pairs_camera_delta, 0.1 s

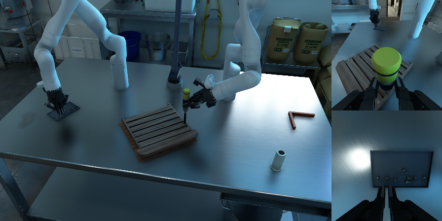R -560 -3 1416, 0 79 61, 63 -48 61, 6. L 107 -37 1262, -77 29 57, 33 -58 74, 31. Camera 914, 0 -79 -61

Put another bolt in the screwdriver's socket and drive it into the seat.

R: position x=+0 y=+1 z=+1 grip=+2 | L: position x=+0 y=+0 z=+0 rotation rx=-0.2 ry=+0.0 rz=+0.0 grip=-31
